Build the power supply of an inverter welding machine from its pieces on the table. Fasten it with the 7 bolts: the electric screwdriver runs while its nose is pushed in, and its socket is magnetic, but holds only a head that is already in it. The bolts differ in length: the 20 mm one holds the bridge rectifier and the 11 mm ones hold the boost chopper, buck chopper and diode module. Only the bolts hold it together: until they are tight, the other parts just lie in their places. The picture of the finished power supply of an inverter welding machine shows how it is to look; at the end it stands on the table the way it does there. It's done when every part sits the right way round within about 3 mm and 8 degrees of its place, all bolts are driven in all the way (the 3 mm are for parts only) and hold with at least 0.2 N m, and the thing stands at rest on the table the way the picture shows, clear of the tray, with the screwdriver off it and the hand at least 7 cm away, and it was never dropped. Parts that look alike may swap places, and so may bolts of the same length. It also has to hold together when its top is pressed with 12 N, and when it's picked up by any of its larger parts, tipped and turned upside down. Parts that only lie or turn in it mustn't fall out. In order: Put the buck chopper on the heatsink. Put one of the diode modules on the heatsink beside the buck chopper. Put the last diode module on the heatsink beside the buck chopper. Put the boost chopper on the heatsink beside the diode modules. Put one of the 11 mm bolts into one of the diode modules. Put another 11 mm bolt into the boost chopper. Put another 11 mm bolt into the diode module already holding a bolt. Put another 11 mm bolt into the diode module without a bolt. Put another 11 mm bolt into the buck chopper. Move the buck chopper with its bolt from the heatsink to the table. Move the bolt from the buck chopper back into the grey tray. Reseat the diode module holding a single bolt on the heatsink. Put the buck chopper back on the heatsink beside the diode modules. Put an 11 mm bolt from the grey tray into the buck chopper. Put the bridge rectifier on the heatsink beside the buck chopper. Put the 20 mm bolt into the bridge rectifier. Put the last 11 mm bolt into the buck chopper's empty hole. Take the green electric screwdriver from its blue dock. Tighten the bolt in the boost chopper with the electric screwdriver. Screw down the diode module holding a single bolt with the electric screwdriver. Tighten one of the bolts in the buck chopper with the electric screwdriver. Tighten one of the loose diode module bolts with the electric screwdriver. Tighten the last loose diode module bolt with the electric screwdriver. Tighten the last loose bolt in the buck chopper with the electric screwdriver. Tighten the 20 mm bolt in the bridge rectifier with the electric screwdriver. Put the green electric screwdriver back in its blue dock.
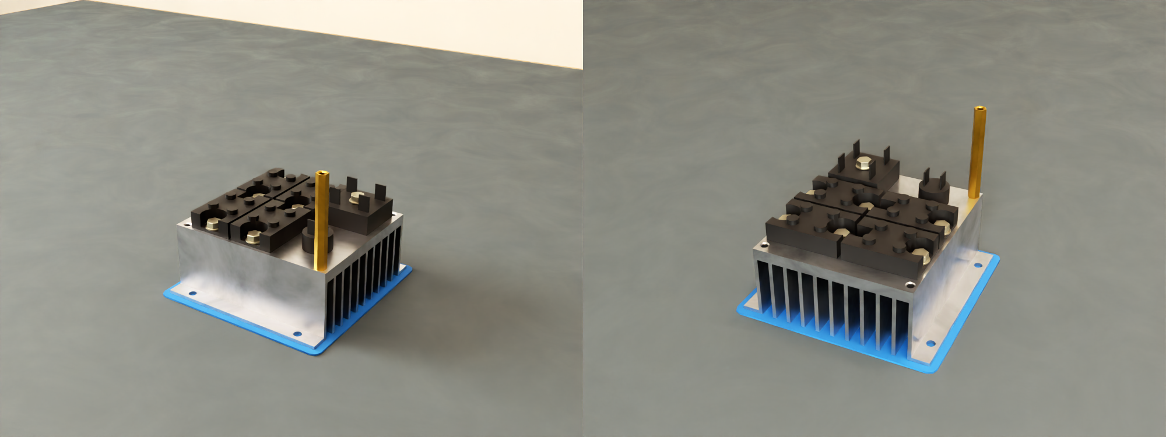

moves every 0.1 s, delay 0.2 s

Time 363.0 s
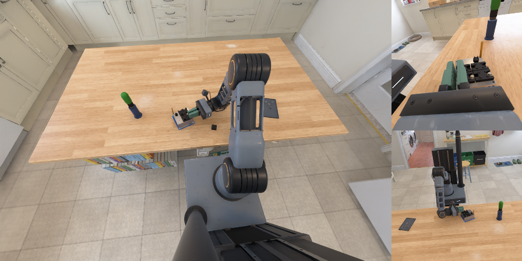C562 R488645351408509461460498592007e534565333

R500503500
hold
R500501500
hold
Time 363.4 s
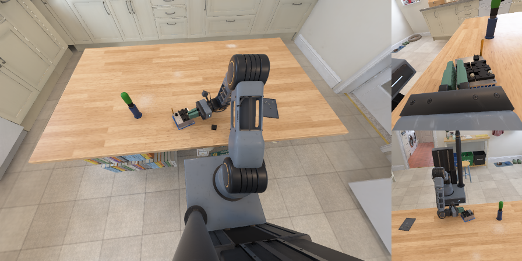C562 R488646351408509461460498592007e534566333

hold
hold
hold
hold
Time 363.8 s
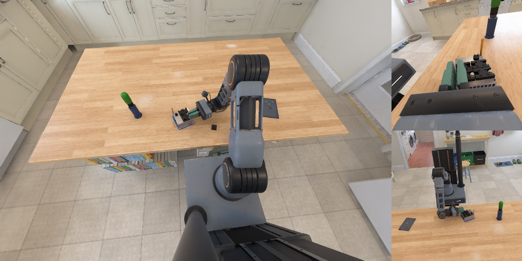C562 R488647351408509461460498592007e535566334

hold
hold
hold
R500500500500500500523
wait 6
